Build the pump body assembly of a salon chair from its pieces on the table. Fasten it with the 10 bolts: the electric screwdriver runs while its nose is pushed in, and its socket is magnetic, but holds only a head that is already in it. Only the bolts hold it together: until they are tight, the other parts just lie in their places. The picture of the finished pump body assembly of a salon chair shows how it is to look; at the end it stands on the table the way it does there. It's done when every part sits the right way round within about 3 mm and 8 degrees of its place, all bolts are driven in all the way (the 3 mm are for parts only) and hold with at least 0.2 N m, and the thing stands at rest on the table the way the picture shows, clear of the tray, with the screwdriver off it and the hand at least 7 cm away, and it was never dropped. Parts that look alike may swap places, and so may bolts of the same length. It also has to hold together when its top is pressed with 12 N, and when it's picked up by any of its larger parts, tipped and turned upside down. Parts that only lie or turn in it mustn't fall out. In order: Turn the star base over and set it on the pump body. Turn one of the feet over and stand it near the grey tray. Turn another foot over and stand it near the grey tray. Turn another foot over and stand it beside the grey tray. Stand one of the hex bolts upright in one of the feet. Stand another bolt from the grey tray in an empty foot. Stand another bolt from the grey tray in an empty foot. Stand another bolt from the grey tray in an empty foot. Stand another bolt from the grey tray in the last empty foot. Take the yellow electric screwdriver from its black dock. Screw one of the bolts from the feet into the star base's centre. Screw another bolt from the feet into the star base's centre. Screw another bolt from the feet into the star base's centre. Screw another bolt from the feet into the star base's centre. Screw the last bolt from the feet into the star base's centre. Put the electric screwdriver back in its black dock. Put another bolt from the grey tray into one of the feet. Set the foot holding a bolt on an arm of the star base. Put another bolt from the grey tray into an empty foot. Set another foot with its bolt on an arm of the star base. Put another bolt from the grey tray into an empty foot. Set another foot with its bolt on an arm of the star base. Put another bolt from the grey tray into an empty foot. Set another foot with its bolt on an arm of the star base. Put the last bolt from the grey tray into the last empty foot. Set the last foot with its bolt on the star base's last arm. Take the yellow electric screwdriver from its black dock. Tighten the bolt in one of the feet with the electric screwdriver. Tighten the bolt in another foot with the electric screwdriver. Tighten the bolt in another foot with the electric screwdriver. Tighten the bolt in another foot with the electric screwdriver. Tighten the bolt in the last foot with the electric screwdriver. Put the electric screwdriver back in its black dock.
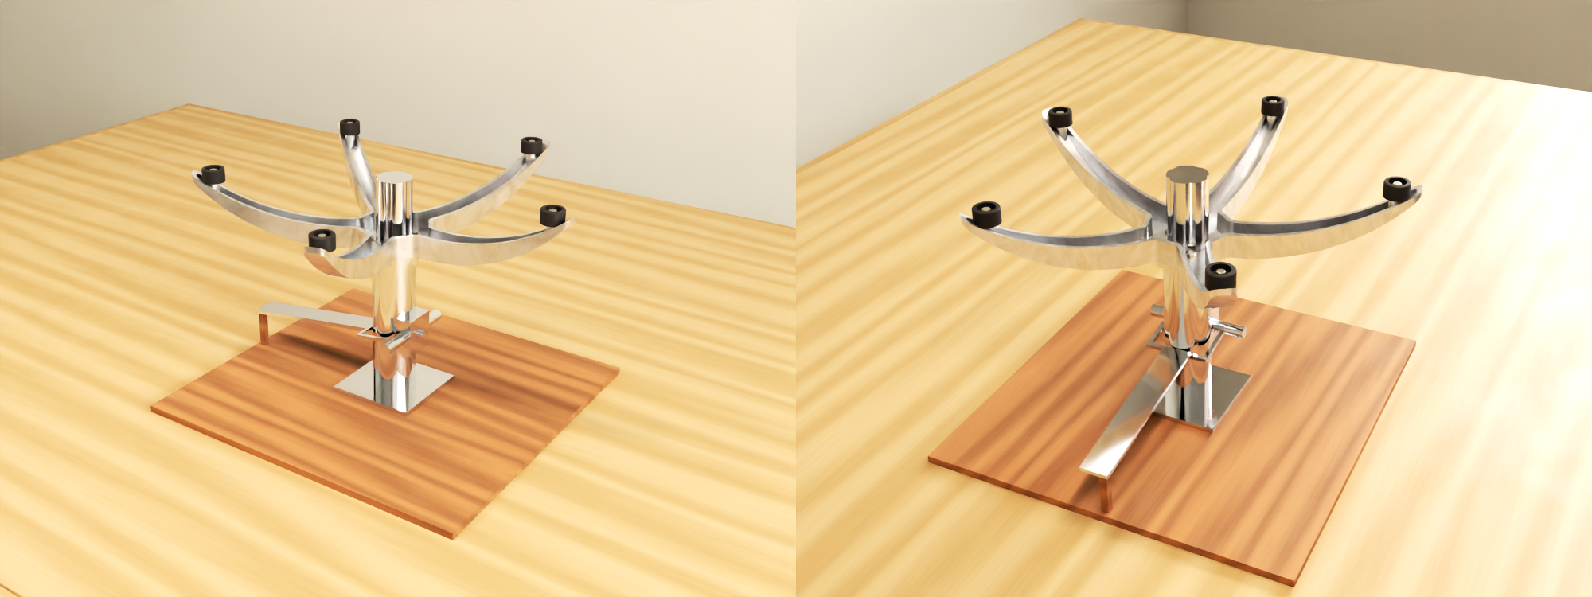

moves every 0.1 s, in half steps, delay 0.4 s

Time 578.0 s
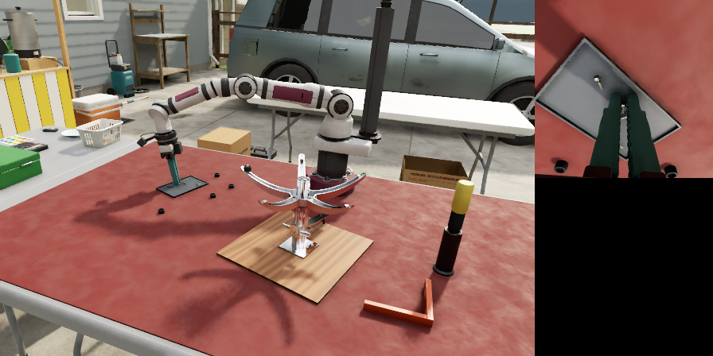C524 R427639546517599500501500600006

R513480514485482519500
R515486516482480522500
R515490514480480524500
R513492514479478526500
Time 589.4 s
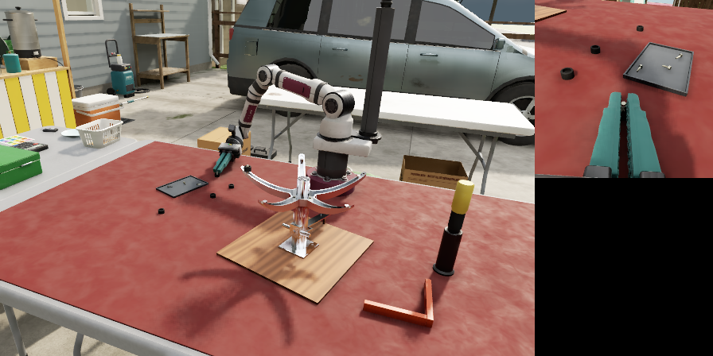C524 R459636567470532410405502532010

hold
R500496500
R500492500
R500486500
R500480500500498500516
R500474500504494499500
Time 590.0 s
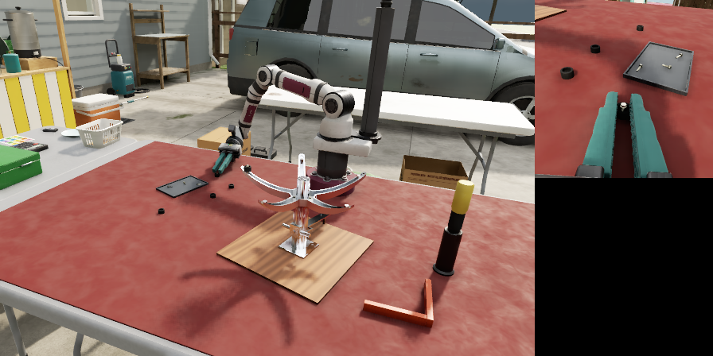C524 R459636567470532410405502532013

R499472504511490499500
R501482511517484498500
R501494519521480497500
R502500523523476498500
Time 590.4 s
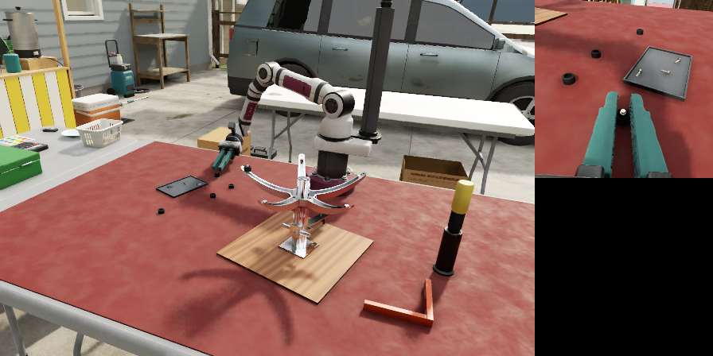C524 R459633567471532410405502531013

R502502525525476498500
R502506523523478498500
R501510521519482499500
R501514513513490499500
